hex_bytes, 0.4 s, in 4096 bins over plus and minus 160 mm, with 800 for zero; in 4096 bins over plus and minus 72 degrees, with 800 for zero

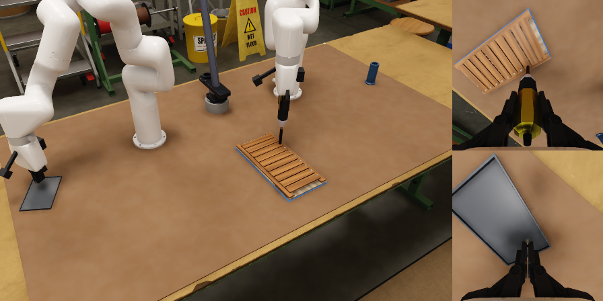R -625 860 925, 0 100 0, -90 0 44, 2. L 190 695 1106, 1 100 1, -2 -1 100, 33. Camera 900, 0 64 77, 100 1 0

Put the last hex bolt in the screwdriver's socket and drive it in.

83E6B74418047B9754FFF8447CD622800800800FFF
